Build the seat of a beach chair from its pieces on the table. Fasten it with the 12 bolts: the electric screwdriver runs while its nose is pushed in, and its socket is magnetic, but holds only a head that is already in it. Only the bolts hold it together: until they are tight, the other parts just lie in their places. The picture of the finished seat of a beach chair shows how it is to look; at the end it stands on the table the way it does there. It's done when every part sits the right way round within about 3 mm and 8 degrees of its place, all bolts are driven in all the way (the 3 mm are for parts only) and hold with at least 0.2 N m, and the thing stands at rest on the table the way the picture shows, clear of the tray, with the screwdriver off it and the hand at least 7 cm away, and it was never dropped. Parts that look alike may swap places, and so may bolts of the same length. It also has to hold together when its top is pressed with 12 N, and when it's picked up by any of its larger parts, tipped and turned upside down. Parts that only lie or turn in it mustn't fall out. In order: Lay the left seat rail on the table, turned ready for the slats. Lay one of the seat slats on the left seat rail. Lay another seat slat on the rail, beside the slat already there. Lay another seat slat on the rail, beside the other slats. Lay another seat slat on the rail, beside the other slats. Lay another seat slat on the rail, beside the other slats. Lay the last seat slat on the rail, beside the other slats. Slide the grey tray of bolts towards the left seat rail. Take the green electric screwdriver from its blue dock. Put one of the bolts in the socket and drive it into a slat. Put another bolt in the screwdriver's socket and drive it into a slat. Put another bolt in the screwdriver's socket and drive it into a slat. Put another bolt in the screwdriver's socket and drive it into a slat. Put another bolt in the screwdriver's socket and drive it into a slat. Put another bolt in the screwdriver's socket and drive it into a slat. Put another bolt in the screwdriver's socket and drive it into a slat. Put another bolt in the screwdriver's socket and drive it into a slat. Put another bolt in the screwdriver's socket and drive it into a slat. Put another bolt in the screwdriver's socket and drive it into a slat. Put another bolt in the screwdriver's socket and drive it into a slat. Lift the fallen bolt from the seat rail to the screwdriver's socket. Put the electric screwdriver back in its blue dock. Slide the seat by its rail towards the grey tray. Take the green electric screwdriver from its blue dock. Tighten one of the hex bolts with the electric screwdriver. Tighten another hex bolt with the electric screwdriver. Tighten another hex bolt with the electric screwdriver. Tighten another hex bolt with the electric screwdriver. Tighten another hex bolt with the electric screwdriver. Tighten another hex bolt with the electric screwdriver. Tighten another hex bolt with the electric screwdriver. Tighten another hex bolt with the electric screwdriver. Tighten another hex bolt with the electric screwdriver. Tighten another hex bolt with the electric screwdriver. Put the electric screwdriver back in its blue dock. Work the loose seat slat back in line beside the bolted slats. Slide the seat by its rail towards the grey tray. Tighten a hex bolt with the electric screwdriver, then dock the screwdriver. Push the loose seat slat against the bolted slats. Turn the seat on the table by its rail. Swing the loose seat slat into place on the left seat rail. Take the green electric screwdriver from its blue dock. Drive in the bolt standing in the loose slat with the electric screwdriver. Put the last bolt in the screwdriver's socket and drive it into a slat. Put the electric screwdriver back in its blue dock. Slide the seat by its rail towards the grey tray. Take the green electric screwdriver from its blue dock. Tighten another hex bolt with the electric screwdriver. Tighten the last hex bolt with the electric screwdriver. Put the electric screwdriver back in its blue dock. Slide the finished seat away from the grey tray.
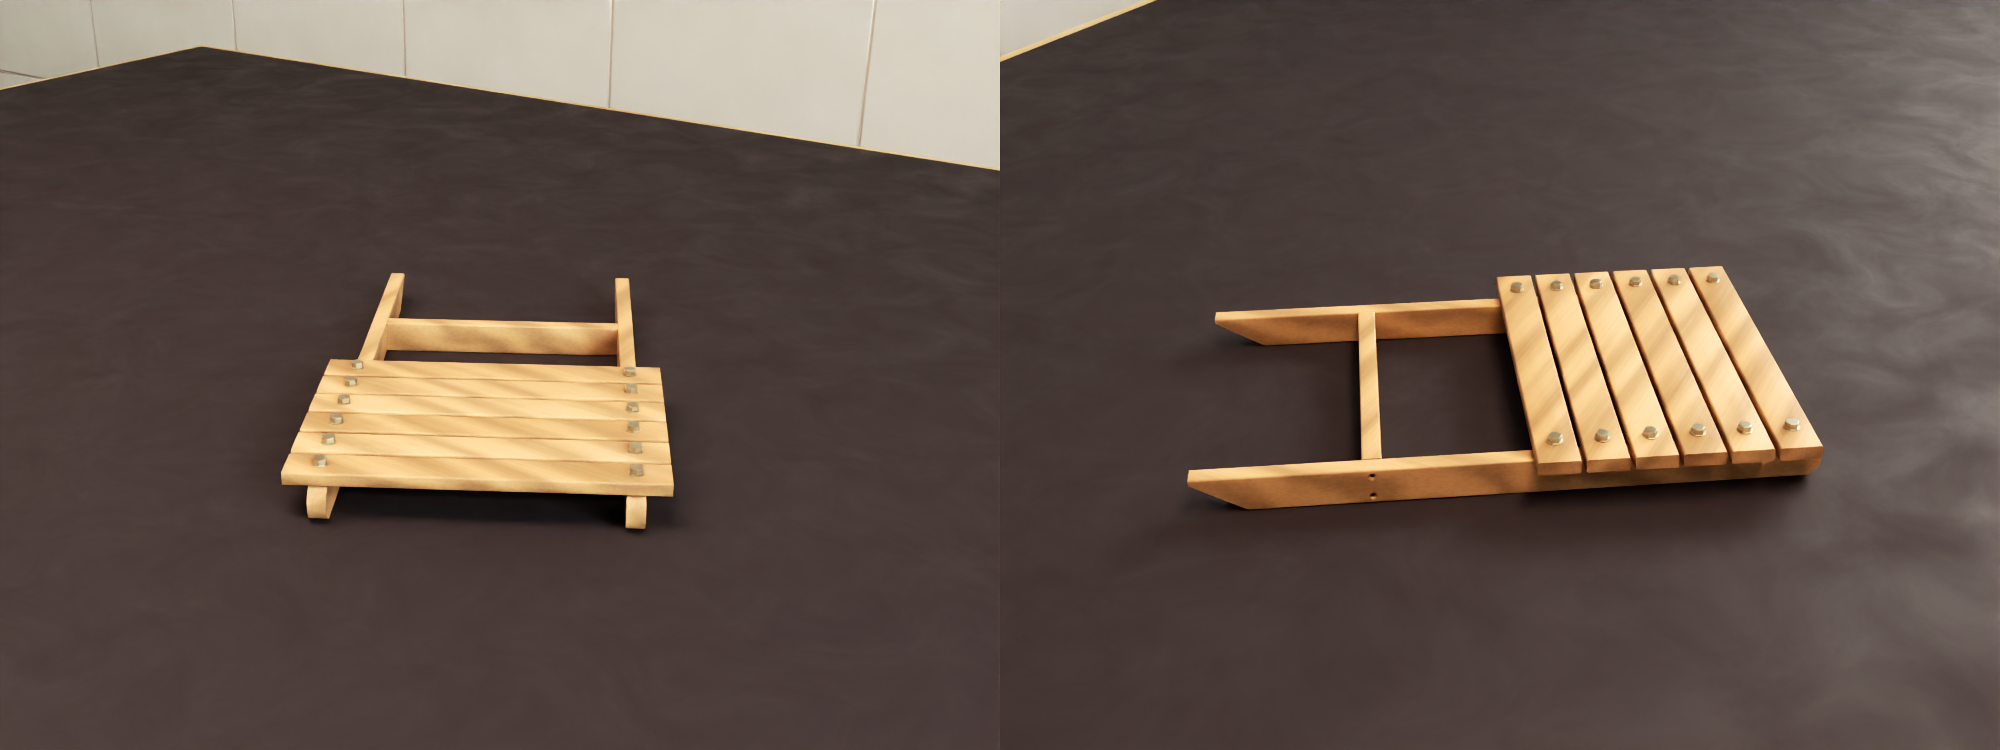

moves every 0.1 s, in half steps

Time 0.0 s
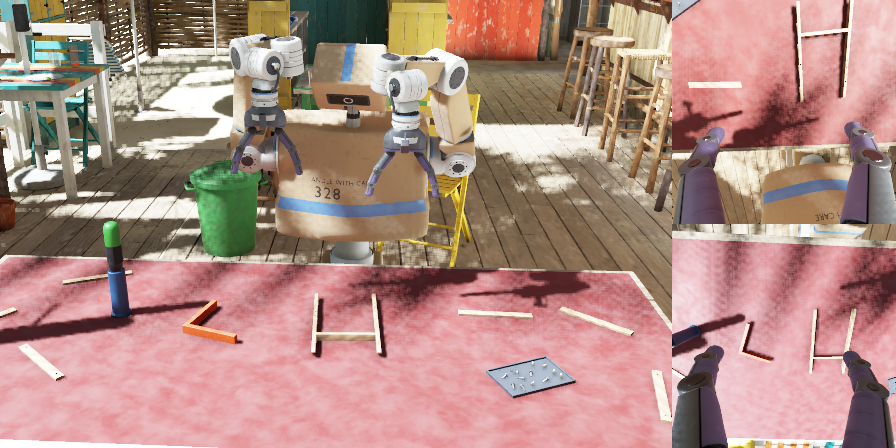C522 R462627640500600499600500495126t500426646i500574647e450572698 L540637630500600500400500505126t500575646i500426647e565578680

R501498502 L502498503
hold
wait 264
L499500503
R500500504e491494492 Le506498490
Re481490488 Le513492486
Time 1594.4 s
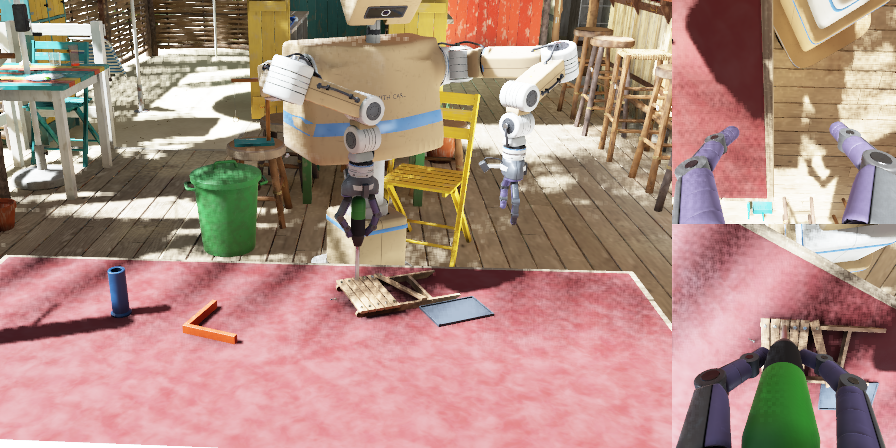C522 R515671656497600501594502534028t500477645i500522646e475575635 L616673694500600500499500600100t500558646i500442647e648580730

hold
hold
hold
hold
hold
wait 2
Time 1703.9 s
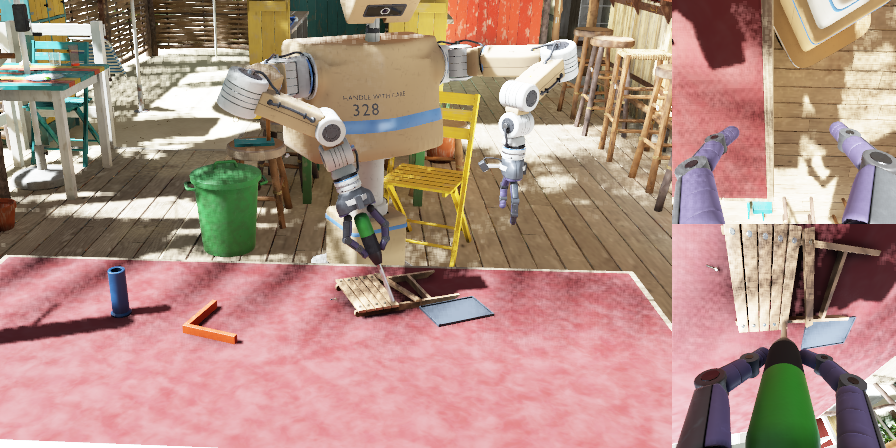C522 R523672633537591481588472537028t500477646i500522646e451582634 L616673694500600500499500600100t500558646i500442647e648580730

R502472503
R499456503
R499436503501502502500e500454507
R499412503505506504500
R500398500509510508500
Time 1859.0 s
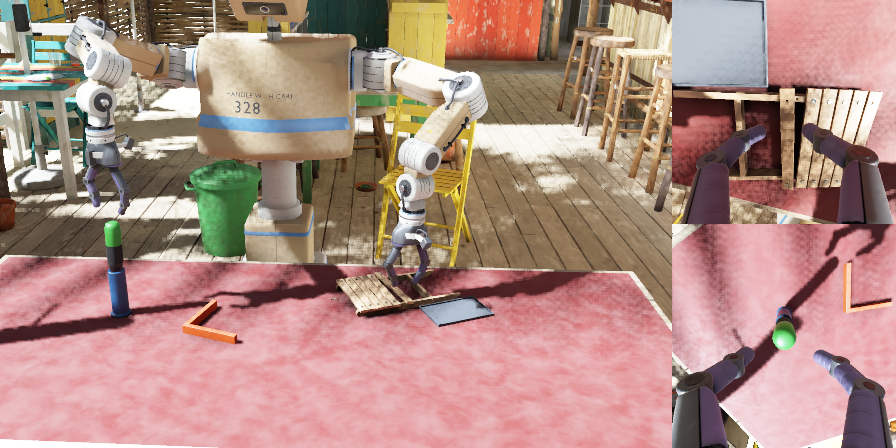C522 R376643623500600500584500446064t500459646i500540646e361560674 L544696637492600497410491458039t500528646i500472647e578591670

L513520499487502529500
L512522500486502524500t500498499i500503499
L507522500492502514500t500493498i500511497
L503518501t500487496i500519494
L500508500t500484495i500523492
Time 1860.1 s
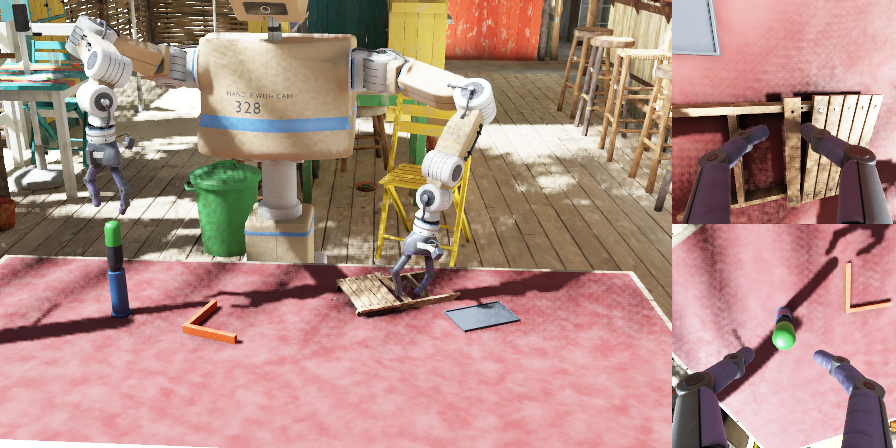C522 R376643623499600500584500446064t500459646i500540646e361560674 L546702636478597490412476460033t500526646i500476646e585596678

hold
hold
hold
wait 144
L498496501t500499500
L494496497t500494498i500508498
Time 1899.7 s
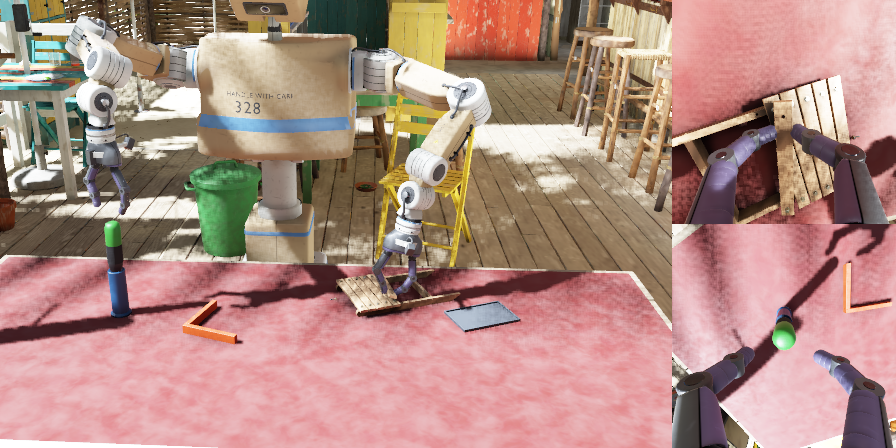C522 R376643623499600500584500446064t500459646i500540646e361560674 L535700633477596485404475490012t500515645i500486645e581595673

L491494501497508499500
L487494501497512499500
L485494502496514498500
L483494503496514498500
L483494503496514498500
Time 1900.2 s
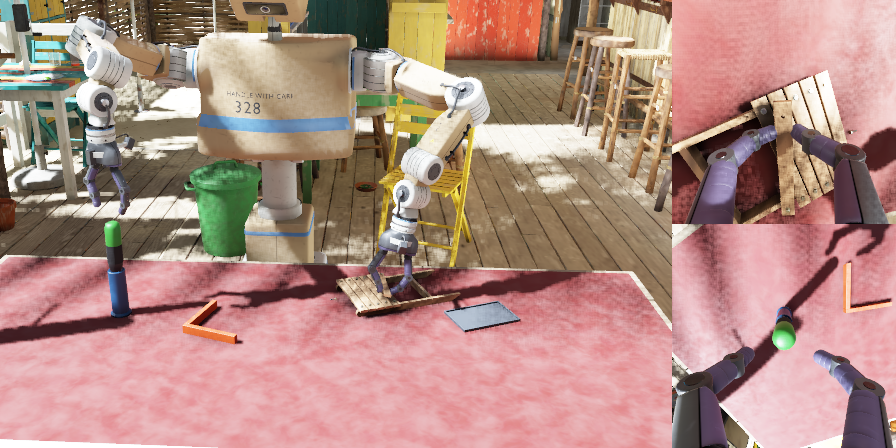C522 R376643623499600500584500446064t500459646i500540646e361560674 L532699633477596485403477501012t500515645i500486645e579595672

L485494502496514498500
L485492502496514498500
L485492502496514498500
L484494505499514498500
L484494505499514498500
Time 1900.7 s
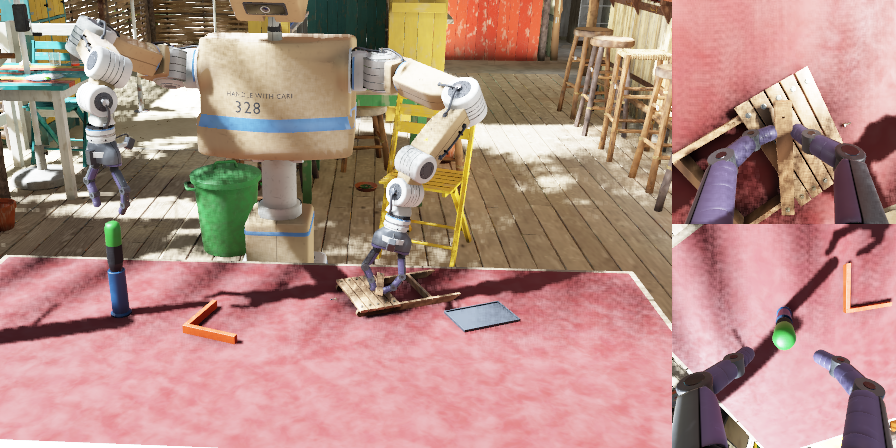C522 R376643623499600500584500446064t500459646i500540646e361560674 L528698633477596485403479514012t500515645i500486645e577594670

L486494504496514498500
L487494505496514498500
L485494506496514498500
L485494506497512499500e486494487
L487496505497512499500
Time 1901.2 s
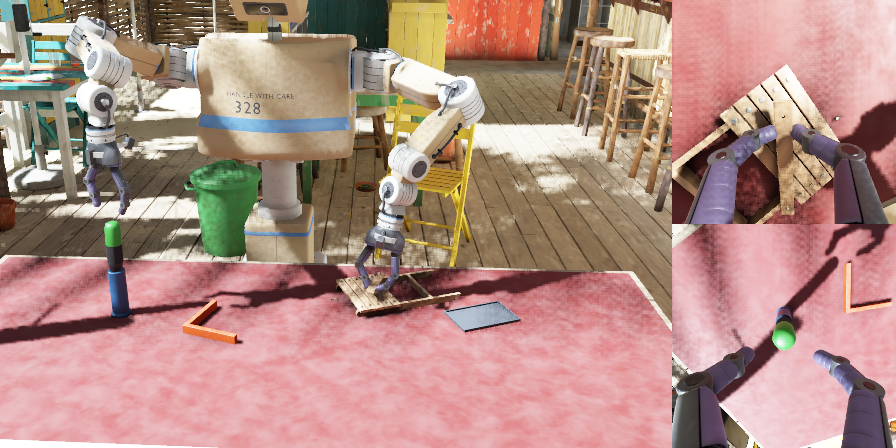C522 R376643623500600500584500446064t500459646i500540646e361561674 L524698634477596485405481526012t500515645i500486645e575593668

L490496506497510499500
L491494505499508498500
hold
hold
hold
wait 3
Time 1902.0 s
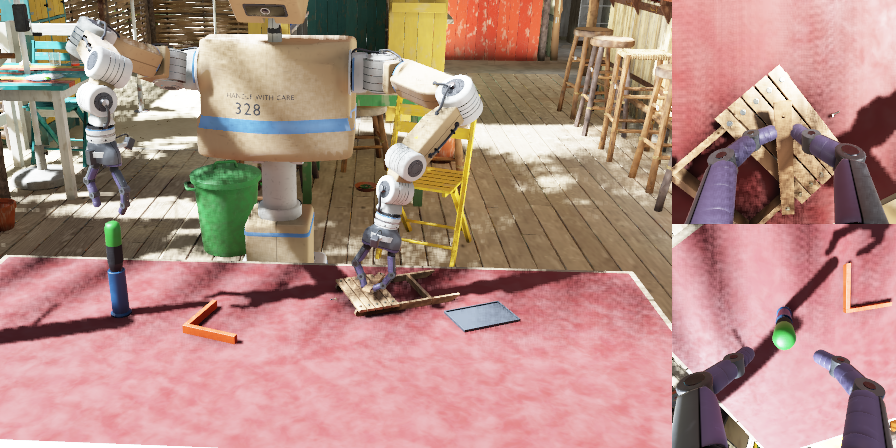C522 R376643623500600500584500446064t500459646i500540646e361561674 L523697634477596486407482532012t500515645i500486645e574592667

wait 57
L499498503t500479489i500530484
L499500503502500499500t500478489i500531483
L498502501503500498500e493510495
L500502500506500499500
L500502500506500499500
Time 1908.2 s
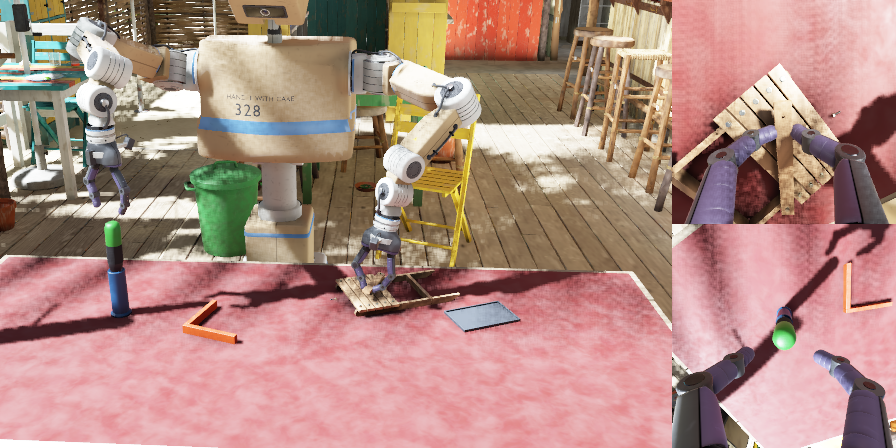C522 R376643623500600500584500446064t500459646i500540646e361561674 L523698634478597489407482531012t500514645i500486645e573594667

L500502500505500497500e487510494
L500504500505500497500
L500504500505500497500
L500504500504500495500
L498502501504500495500
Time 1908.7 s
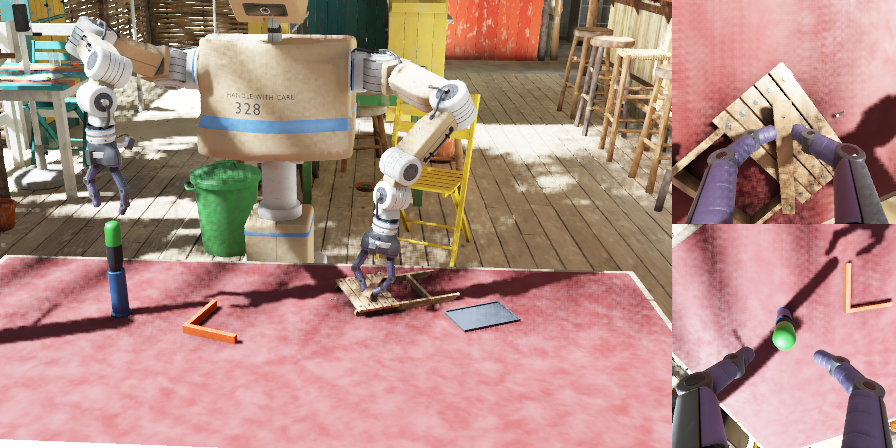C522 R376643623500600500584500446064t500459646i500540646e361561674 L523700634481598493406484530012t500514644i500486645e570595665

L498502501502500496500
L499502503501498495500
L501502502501498495500
L501502502501500495500
hold
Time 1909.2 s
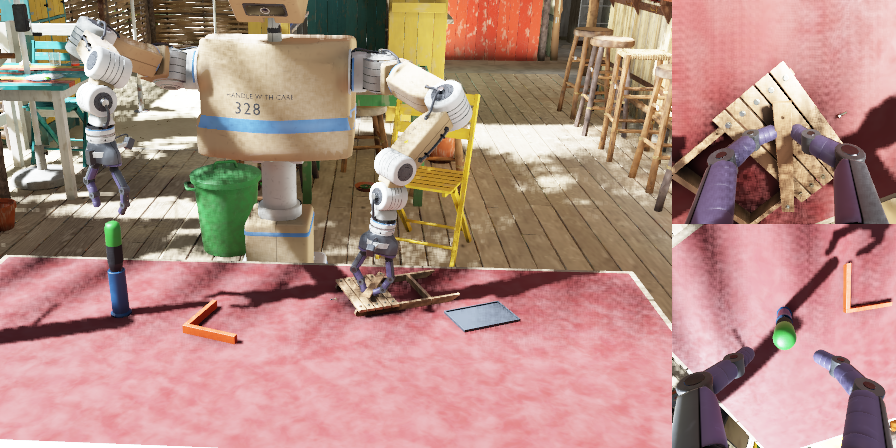C522 R376643623500600500584500446064t500459646i500540646e361561674 L523700634484599495405486530012t500514644i500486645e567595663

L499502503501500497500i500532482
hold
hold
L501502502
hold
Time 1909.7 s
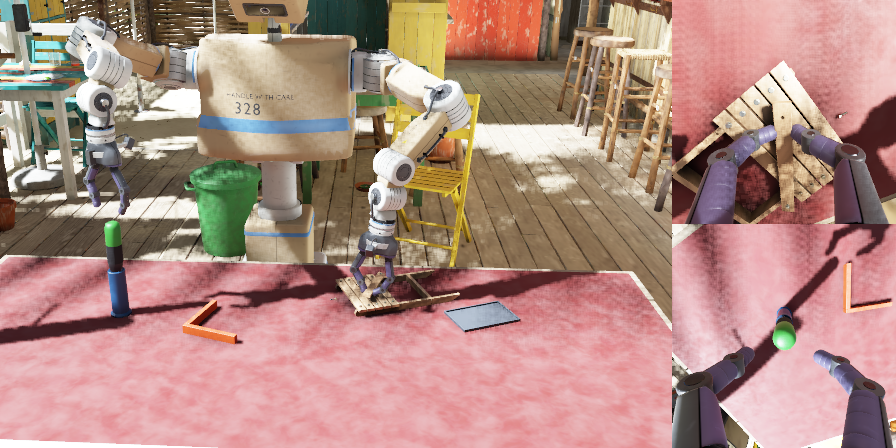C522 R376643623500600500584500446064t500459646i500540646e361561674 L523700634485599496405487529012t500514644i500486645e566595663

hold
hold
hold
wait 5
Lt500479490
hold
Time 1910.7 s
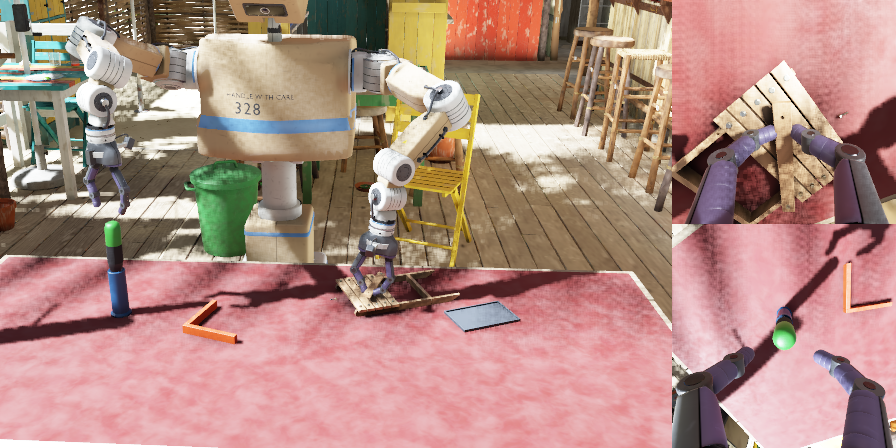C522 R376643623500600500584500446064t500459646i500540646e361561674 L523700634485599495405487529012t500514644i500486645e566595663

hold
hold
hold
hold
hold
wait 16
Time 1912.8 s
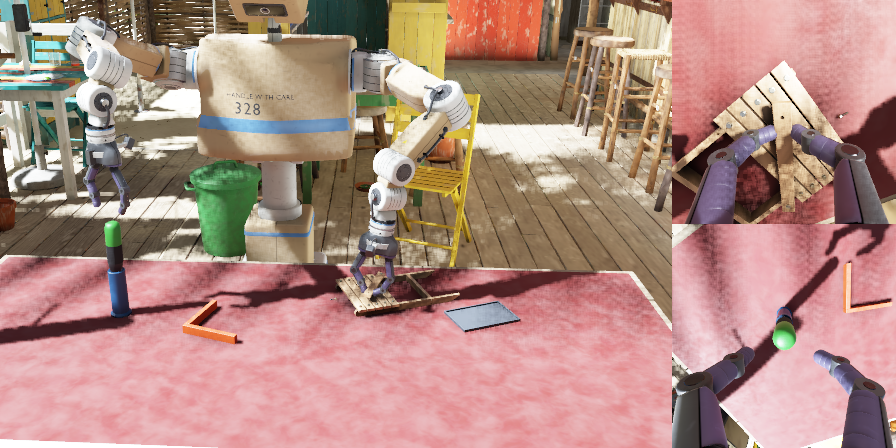C522 R376643623500600500584500446064t500459646i500540646e361561674 L523700634485599495405487529012t500514644i500486645e566595663

hold
Lt500480490
hold
hold
hold
hold
hold
hold
hold
hold
hold
hold
hold
hold
Li500533481
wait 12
Lt500478489i500534479
L499502503i500535479
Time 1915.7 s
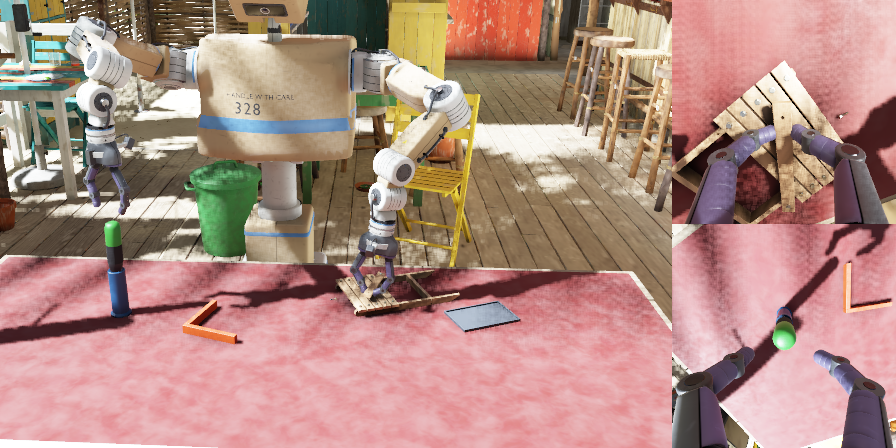C522 R376643623500600500584500446064t500459646i500540646e361561674 L523700634485599495405487529012t500514644i500486645e566595663

hold
L499504505
hold
L500506504
hold
L500506504
L500508504
hold
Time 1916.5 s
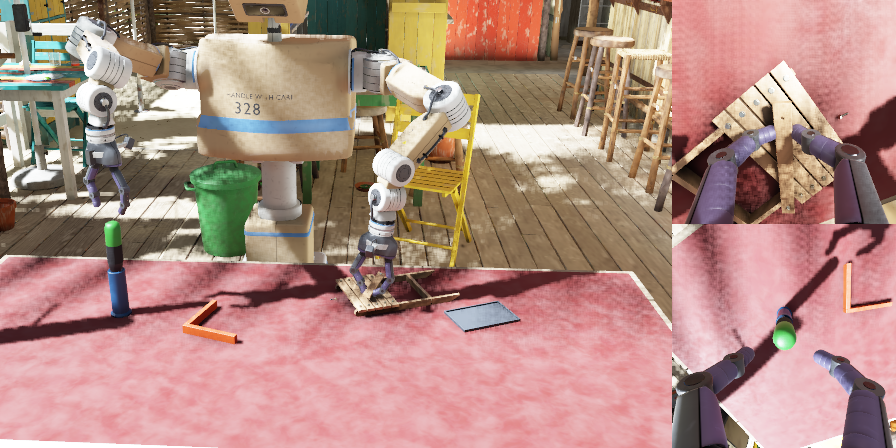C522 R376643623500600500584500446064t500459646i500540646e361561674 L523701634485599495405487529011t500514644i500486644e566595663

L500508504
hold
hold
hold
hold
hold
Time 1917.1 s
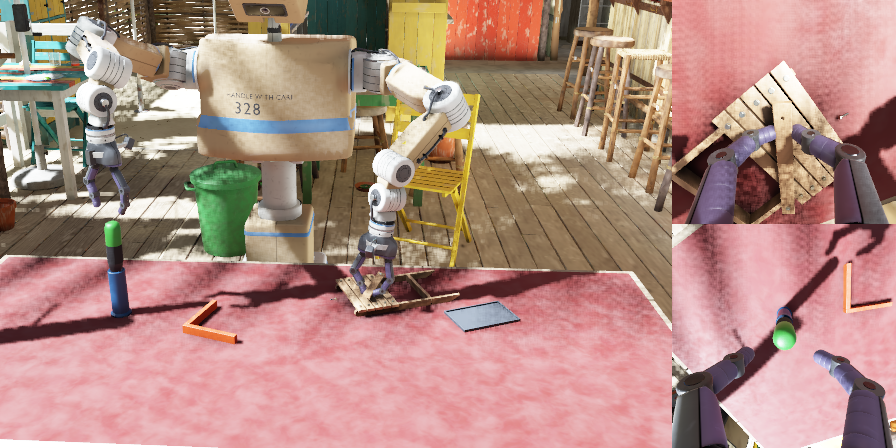C522 R376643623500600500584500446064t500459646i500540646e361561674 L522701633485599495405487529011t500514644i500486644e566596663

hold
hold
hold
hold
hold
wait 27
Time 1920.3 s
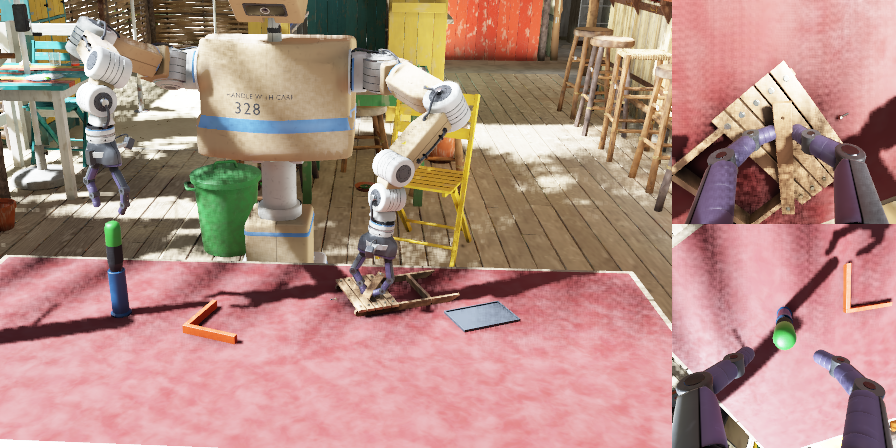C522 R376643623500600500584500446064t500459646i500540646e361561674 L522701634485599495405487529011t500514644i500486644e566596663

hold
hold
hold
hold
hold
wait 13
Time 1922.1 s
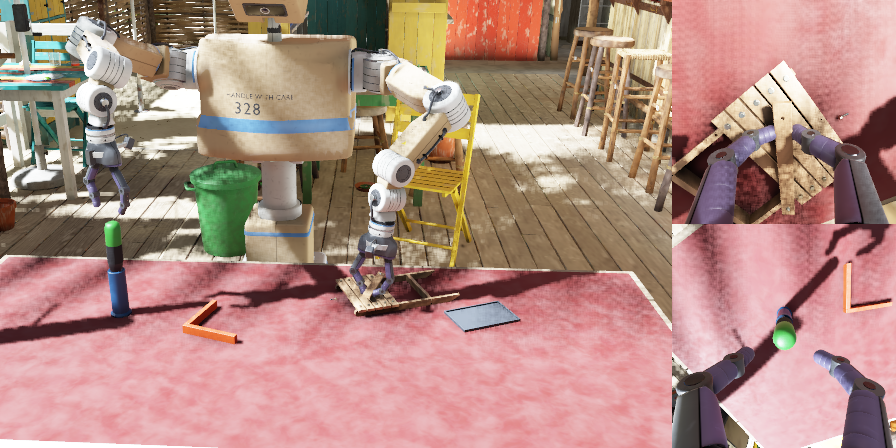C522 R376643623500600500584500446064t500459646i500540646e361561674 L522701634485599495405487529011t500514644i500486644e566596663

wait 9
L500508504
L500510504
L500510504499500498500
L500510504
L501504502499500498500t500483491i500522487
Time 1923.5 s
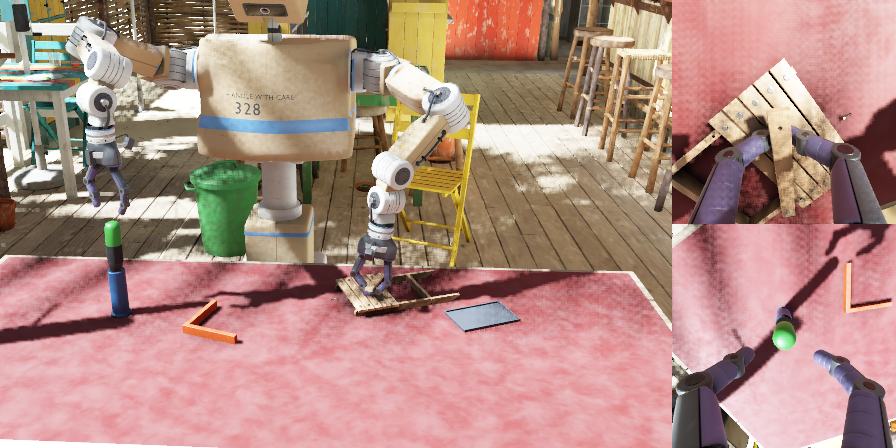C522 R376643623500600500584500446064t500459646i500540646e361561674 L522702634486599495405488529000t500507641i500498639e566596663

L501502502
L501504502
L501506502499500498500i500523486
Lt500483491
L503508501i500524486
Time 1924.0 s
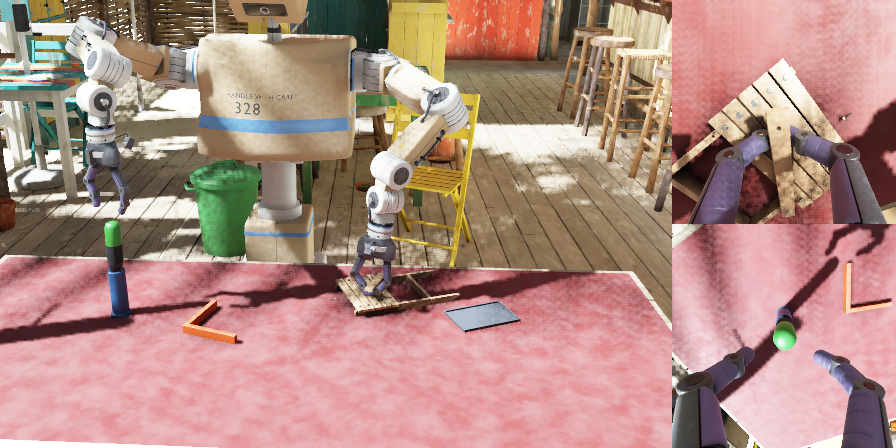C522 R376643623500600500584500446064t500459646i500540646e361561674 L522702634486599495405489530000t500506641i500497640e565597662

L503510501499500498500
L504512502
L501498502500500500500t500483491
Li500525485
Lt500482490
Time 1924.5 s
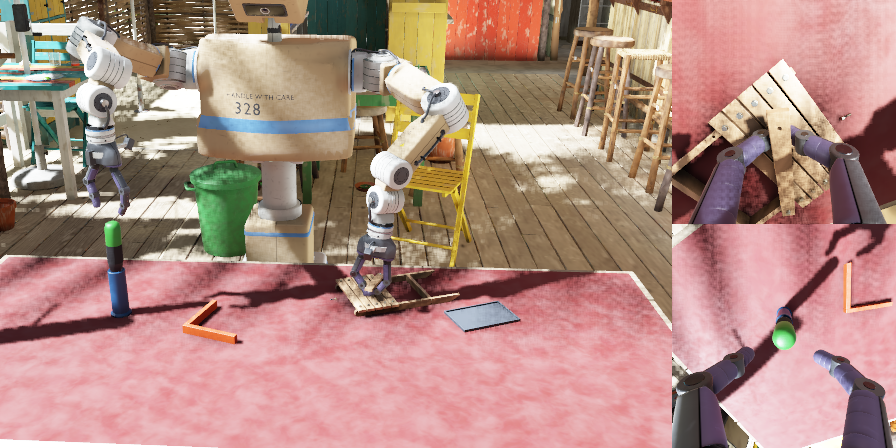C522 R376643622500600500584500446064t500459646i500540646e361561673 L522702634486599495405488530000t500506642i500498641e565596662

Lt500481489i500525484
hold
hold
L501500502499500498500
hold
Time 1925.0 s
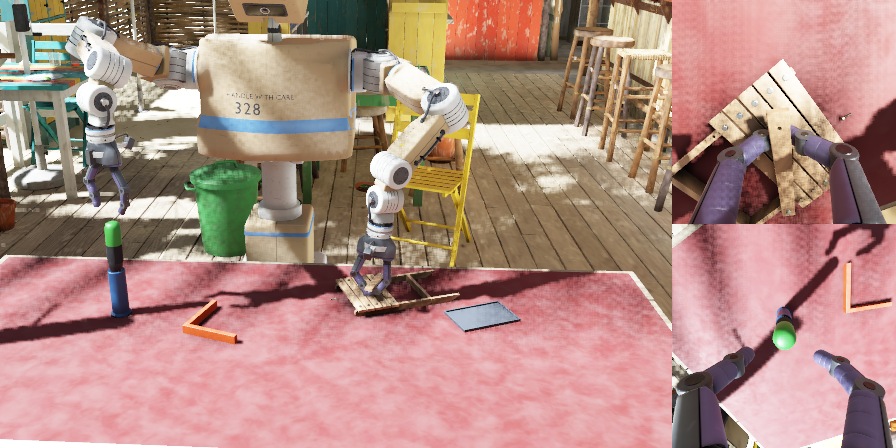C522 R376643623500600500584500446064t500459646i500540646e361561674 L522702634487599495405489530000t500506642i500498641e565596662

hold
hold
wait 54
L504498502499498498500t500485492i500520488
Lt500496499i500506498
Lt500516503i500481505
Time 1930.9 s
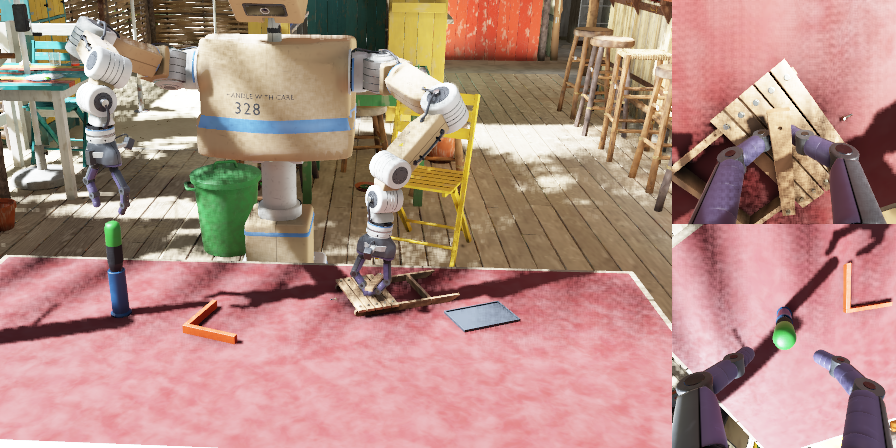C522 R376643623500600500584500446064t500459646i500540646e361561674 L523702634488599495405490529000t500507643i500497642e565596662

L502498503t500520503i500476505
L499498503t500519503
Lt500512502i500480504
Lt500503500i500481504
Li500481504
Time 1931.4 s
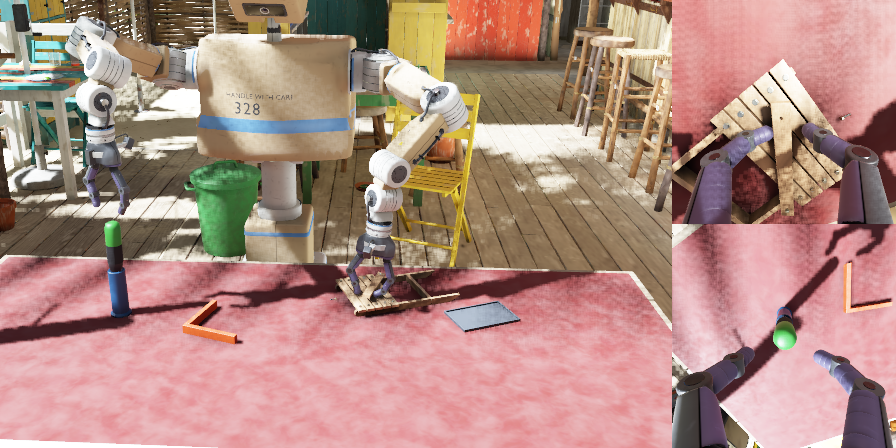C522 R376643623500600500584500446064t500459646i500540646e361561674 L522701634488599494405490529030t500528646i500481644e565596662

Lt500499500i500482504
Lt500501500i500480504
Li500479504
Li500477504
L508498502i500476504
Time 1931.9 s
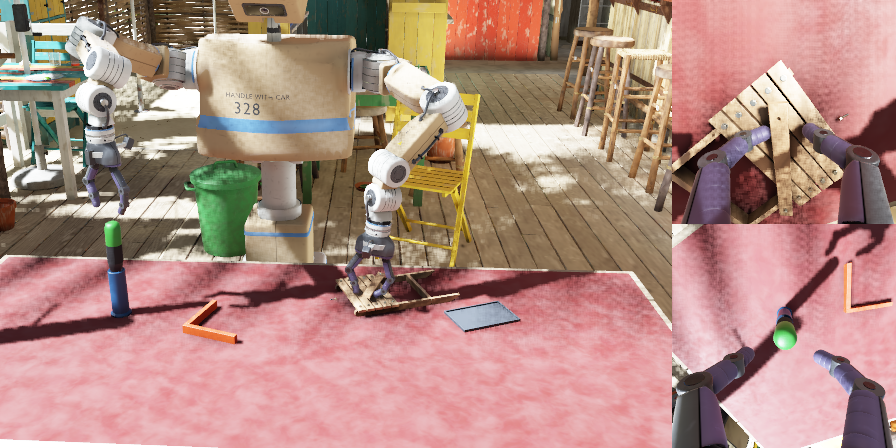C522 R376643623500600500584500446064t500459646i500540646e361561674 L522701634488599494405490529034t500528646i500478644e565596662

L508494502i500475504
L507486505i500477503
L506478506i500483502
L502470503i500495501
L499466503t500503500i500504499
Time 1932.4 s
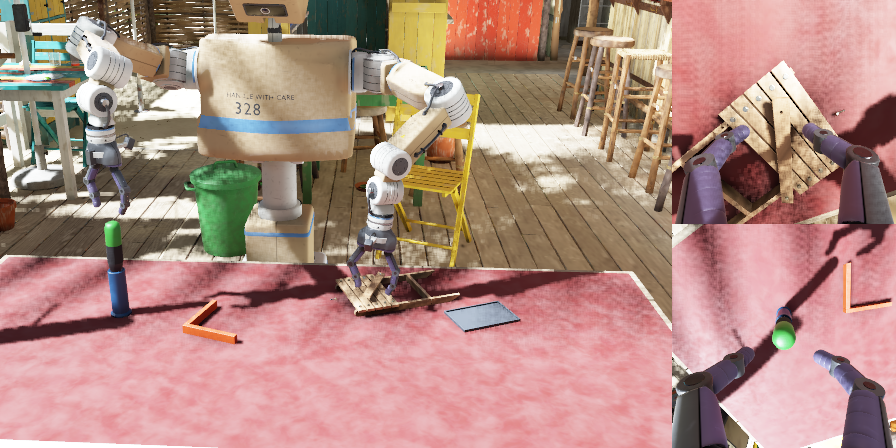C522 R376643623500600500584500446064t500459646i500540646e361561674 L523696634488599494405490529057t500528646i500454648e566593663

L504468514502498499500t500496499i500508498
L508474530502492496500t500491497i500518496
L513484550503486494500t500487496i500524495
L516492560505482493500t500511501i500502500
L520498567506480490500t500516503i500493502
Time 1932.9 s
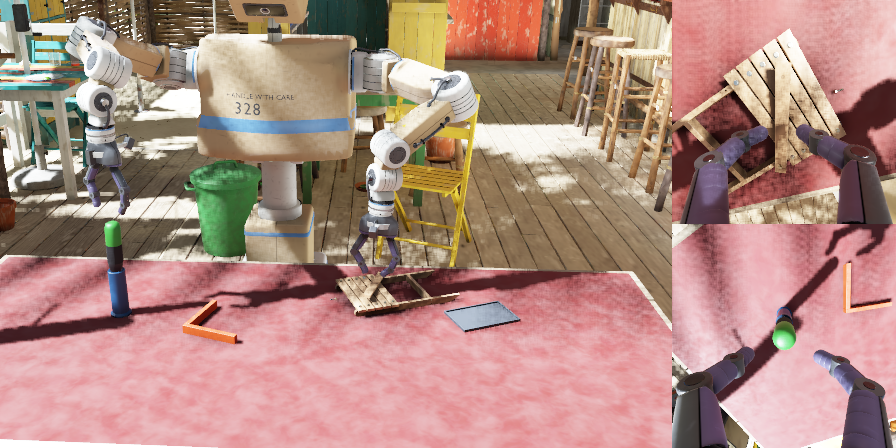C522 R376643623500600500584500446064t500459646i500540646e361561674 L525692643492600496402493521030t500521643i500475644e571590665

L520500567506480490500t500509503i500495503
L518500563506480490500t500508501i500493501
L517500562504482491500
L514506548503486494500
L508516530504490495500
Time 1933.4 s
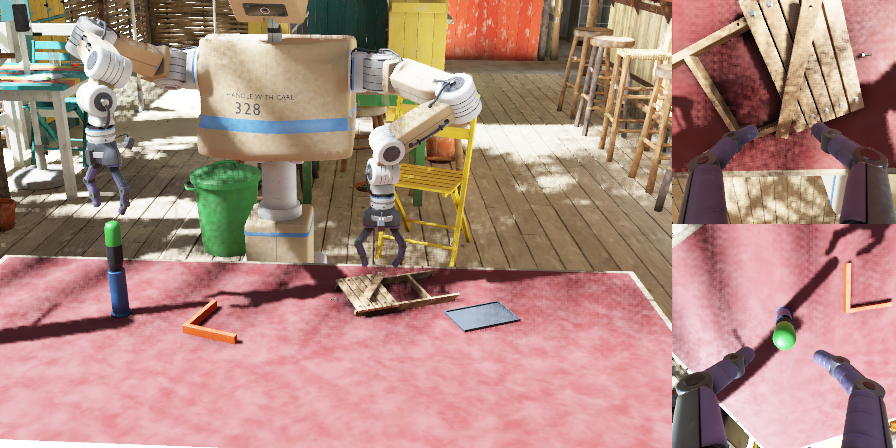C522 R376643623500600500584500446064t500459646i500540646e361561674 L530694659500600499400500503059t500538646i500463647e573591667

L503514517
hold
L499500503
hold
hold
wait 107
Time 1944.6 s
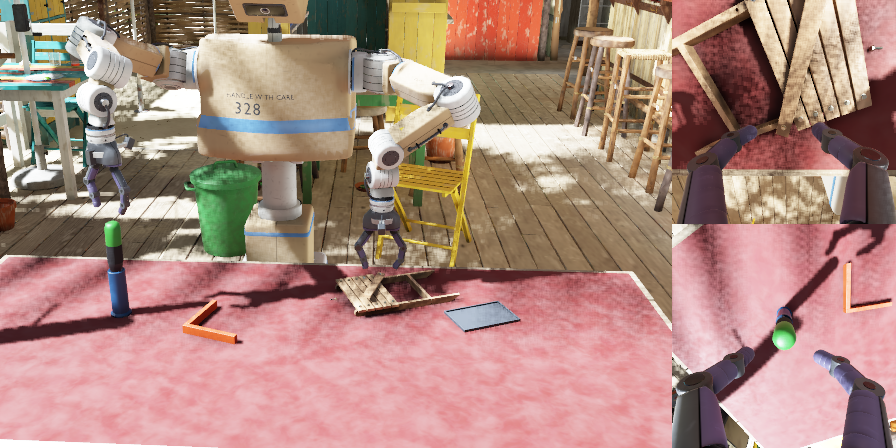C522 R376643623500600500584500446064t500459646i500540646e361561674 L531695660501600500400501502060t500539646i500463647e572593666

L499486498499492498500t500495500i500505500
L499466494499478498500
L492460479500458500500t500488500i500512500e492472493
L486472455500440500500t500498499i500503499
L482486441500428500500t500494498i500509498
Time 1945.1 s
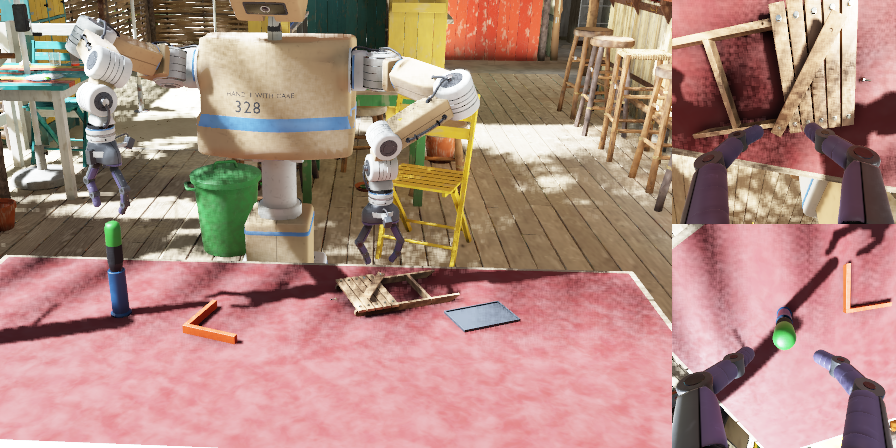C522 R376642623500600500584500446064t500459646i500540646e361560673 L529689655502600500404502474042t500530646i500471647e571589665

L482494441500422500500t500490497i500514496
L481496439500418500500t500489498i500514497
L481498439498418501500t500490498i500513497
L481498439497422499500t500494500i500507499
L483500438499430498500t500493499i500508498
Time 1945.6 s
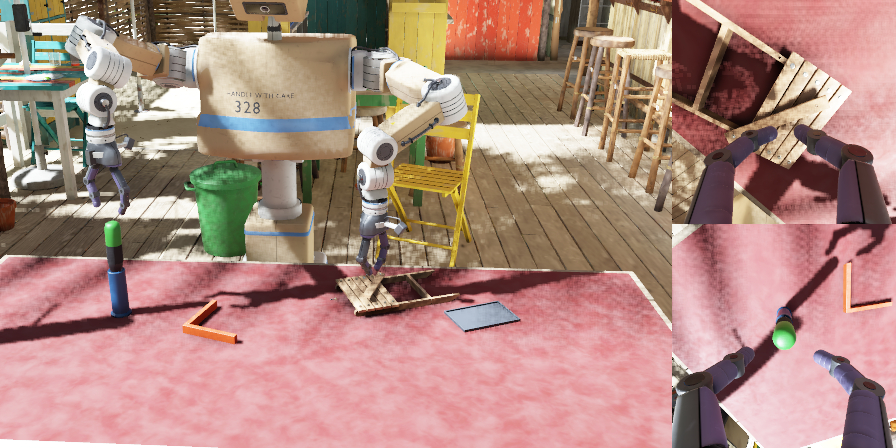C522 R376643623500600500584500446064t500459646i500540646e361560674 L524689638501600501444502417015t500518643i500486643e563591661

L486504448500442500500t500494499i500507498
L491510464498460501500t500494499i500507499
L495510480497478499500t500495499i500506499
Lt500496500i500505500
Lt500496499i500505499
